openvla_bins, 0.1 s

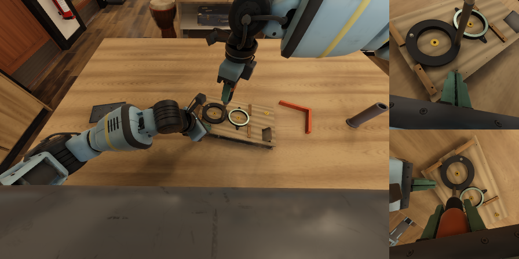R 105 -114 429, 1 51 86, 52 -74 43, 37. L 48 -7 525, 56 12 82, 50 74 -45, 2. Base. Camera 496, 0 -51 -86

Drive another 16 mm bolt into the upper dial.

129 125 123 128 128 128 0 127 128 127 128 128 128 0 128 128 128
